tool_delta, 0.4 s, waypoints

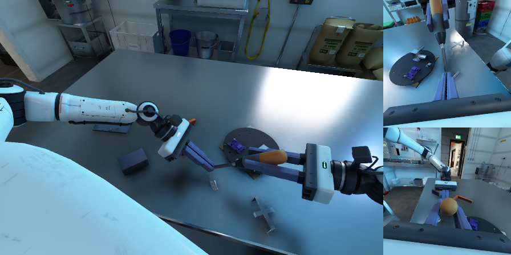R 156 398 257, -87 26 41, 44 6 89, 34. L 58 511 297, 73 61 -30, -39 1 -92, 3. Base. Head 33 48. Camera 1320, 0 74 68, 100 0 0

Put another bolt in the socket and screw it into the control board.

R494500511500500500466 L500500500500500500503 B500500500 E499500
